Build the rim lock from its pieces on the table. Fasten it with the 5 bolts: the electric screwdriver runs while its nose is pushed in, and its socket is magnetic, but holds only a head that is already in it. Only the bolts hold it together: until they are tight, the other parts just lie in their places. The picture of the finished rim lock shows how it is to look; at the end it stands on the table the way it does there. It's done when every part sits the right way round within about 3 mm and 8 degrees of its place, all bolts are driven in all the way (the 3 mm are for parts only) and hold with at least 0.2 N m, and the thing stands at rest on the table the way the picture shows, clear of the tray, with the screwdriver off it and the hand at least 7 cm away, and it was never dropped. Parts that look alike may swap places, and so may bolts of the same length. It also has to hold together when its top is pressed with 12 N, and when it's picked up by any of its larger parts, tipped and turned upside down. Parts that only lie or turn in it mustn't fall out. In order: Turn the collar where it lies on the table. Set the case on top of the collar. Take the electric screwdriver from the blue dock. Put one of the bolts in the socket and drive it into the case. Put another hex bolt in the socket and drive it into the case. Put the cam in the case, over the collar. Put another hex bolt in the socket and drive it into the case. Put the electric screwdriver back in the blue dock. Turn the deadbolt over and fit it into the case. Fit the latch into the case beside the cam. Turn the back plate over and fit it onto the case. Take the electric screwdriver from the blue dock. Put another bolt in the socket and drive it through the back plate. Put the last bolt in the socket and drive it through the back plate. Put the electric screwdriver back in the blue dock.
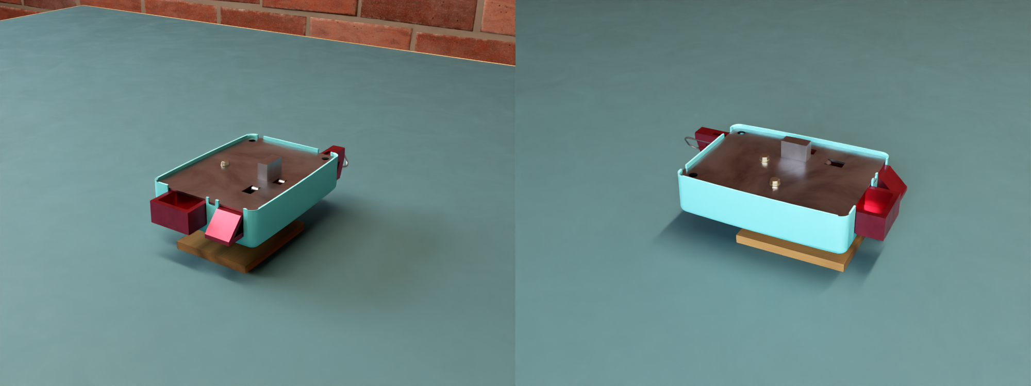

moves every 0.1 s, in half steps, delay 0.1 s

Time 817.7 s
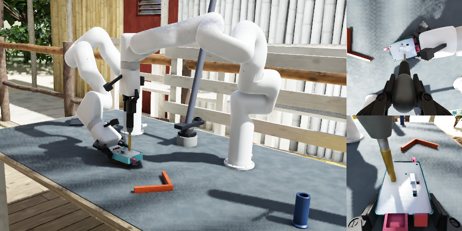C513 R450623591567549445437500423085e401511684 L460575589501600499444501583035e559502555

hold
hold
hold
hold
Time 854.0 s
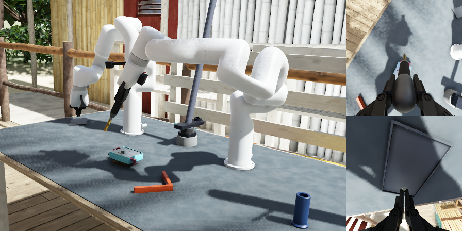C513 R365617752490597521413502450002e441491701 L451562581458588524525485596035e575525530

R528442429490492487500
R533470409487492487500
R540494399487492487500
R542500398487492487500
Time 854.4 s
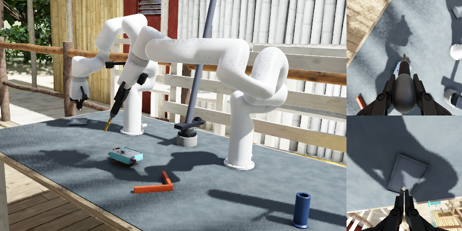C513 R371608736497599514417505445002e454493683 L451562581458588524525485596035e575525530

R542500395487492487500
R539500398487492487500e558514484
R540500394487490487500
R542500395486492489500
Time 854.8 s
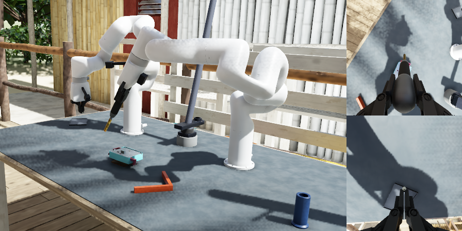C513 R379608716503600507420507440002e464496678 L451562581458588524525485596035e575525530

R542502395486492489500
R542506398486492486500
R542504398487492487500e528504522
R542500398487492487500
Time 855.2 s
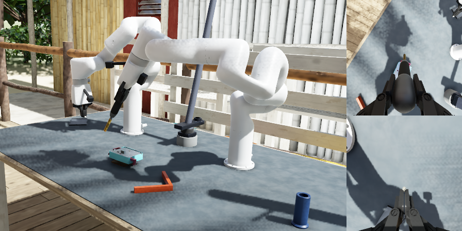C513 R389608690512599497426507433002e477499679 L451562581458588524525485596035e575525530

R543500399487492487500
R540500396487492487500
R539500398487492487500
R540500399489492489500e487488524
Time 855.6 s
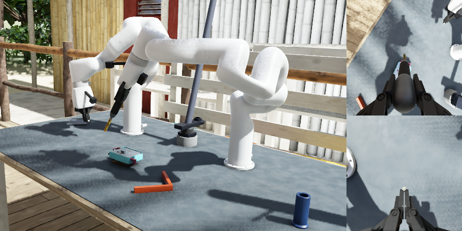C513 R398608667521597489431507428002e480499683 L451562581458588524525485596035e575525530

R540500402487492490500
R540498399486492489500
R539498398487492487500
R536498401489492489500e455480512
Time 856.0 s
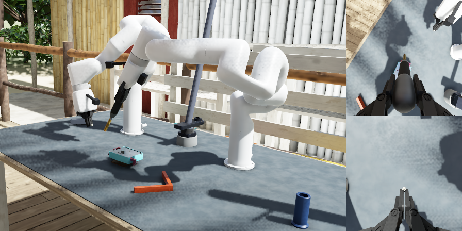C513 R406608648528594483436506423002e478497686 L451562581458588524525485596035e575525530

R540496396489492489500
R539496398487492490500
R540496396487492490500
R540498402487492490500e418484509
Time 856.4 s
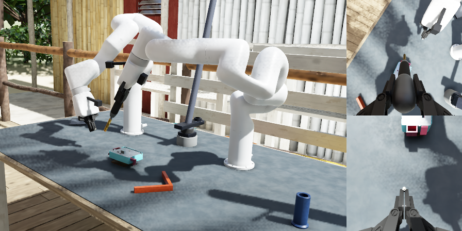C513 R415608623538589477442504418002e463493688 L451562581458588524525486596035e575525530

R539498406487492490500
R535500411490494490500
R526498425490496493500
R517498446493496496500e414512511
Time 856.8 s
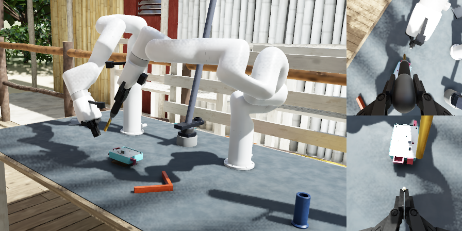C513 R423607605546585473447502415002e444491691 L451562581458588524525486596035e575525530

R510500467496498499500
R501502487
hold
hold
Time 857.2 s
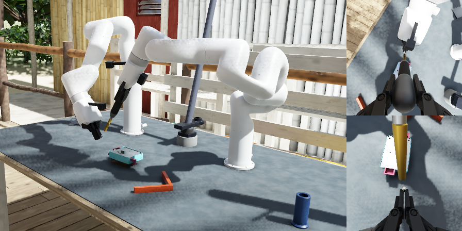C513 R425607597548583471448500414002e431493692 L451562581458588524525485596035e575525530

hold
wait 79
L497500500
L494508503
L490516504
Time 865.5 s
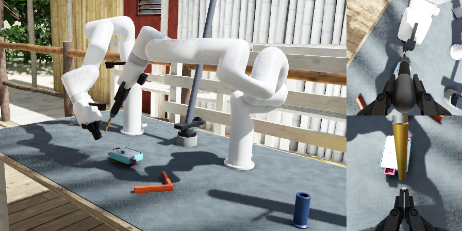C513 R425607598548583471448500414002e432493692 L451562581458588524525485596035e575525530

L486522506e483506497
L484524504
L487516504
R500498500 L494510503
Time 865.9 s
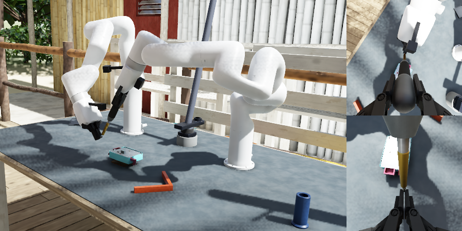C513 R425607598548583471448500414002e432493692 L448567582458588524525485596035e572525530

hold
hold
hold
hold
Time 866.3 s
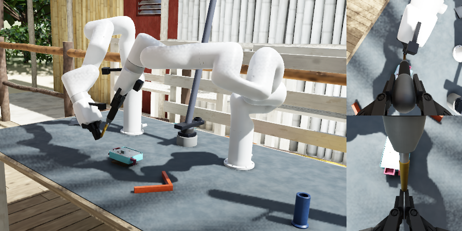C513 R425607597548583471448500414002e432493692 L447568583458587525525485596035e571525530

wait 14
L497500500496508501500
L497502500490516504500
L499502501486528509500
R500500500499498499500 L500502500480538511500
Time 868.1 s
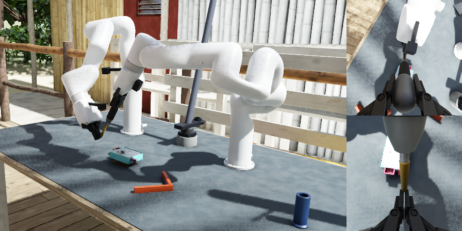C513 R425607598548583471448500415002e432493692 L447568583458588524531489594035e571526529

L499502501477544511500e491520489
R500498500 L499500501477542514500
L500500500486528509500
L500500500494510503500
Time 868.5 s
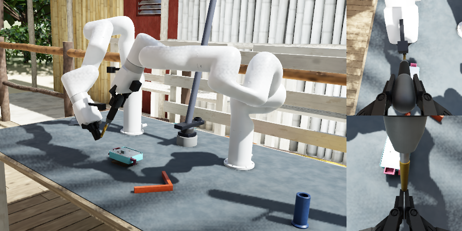C513 R425607598548583471449500414002e431493692 L447568583458587524561508579035e570530527

hold
hold
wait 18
R501500499500500500514
R501500499500500500506
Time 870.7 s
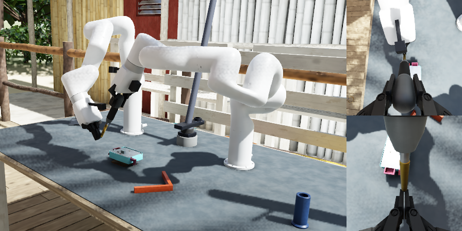C513 R425607598548583471449500414002e431493692 L447568583458587524563509577035e569530527

hold
hold
R499500501
hold
